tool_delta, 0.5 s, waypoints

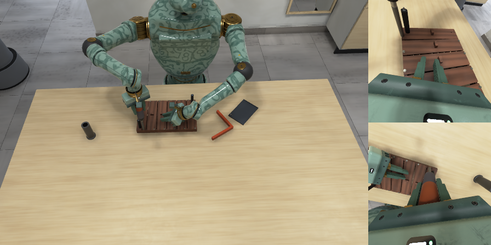R -221 1000 778, 0 100 -1, -85 0 -52, 34. L -119 1141 837, -76 60 25, 32 0 95, 20. Base. Camera 1190, -1 82 58, 100 1 0

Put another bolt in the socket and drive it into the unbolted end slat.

R500500507500499499466 L500500500 B500500500
